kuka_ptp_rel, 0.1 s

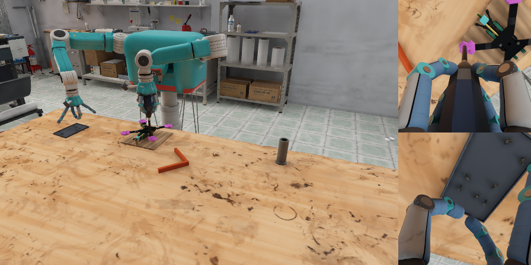R joints 83 69 -102 108 -92 56 -12, 439 -307 55, 4 4 -100, -38 -92 -5, 7, tips 0 -10 111, 94 0 111, 0 10 111, -96 0 108. L joints 95 49 -86 95 -79 81 -34, 485 161 193, 1 0 -100, -12 -99 0, 27, tips 0 20 122, 21 0 122, 0 -20 122, -20 0 122. Torso joints 411. Base. Camera 1450 790 635, -83 -34 -44, -38 93 0

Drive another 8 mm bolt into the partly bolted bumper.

R: PTP_REL {A1 -0.50, A2 -0.70, A3 -0.36, A4 -0.69, A5 -1.01, A6 0.15, A7 2.56}
R: GRIP(7.0)
L: PTP_REL {A1 -0.04, A2 0.15, A3 0.00, A4 0.22, A5 -0.04, A6 -0.06, A7 0.06}
L: GRIP(12.9)
L: SET_index({index_x 0.0, index_y 0.0, index_z -1.0})
